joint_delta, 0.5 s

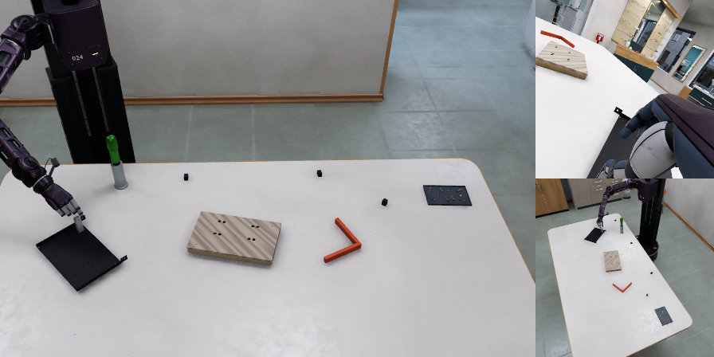R joints 73 44 -106 66 -23 9 125, 630 -193 93, 18 35 -92, 90 31 29, 17, tips 12 19 104, 13 60 105, 6 36 62, -8 34 56, -18 32 49. Torso joints 686. Base. Camera 1996 -223 1328, -67 34 -66, 44 90 1

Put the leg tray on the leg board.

R448503549482500506464500t499500500i500500500m500500500r500500500l500500500 B500500500
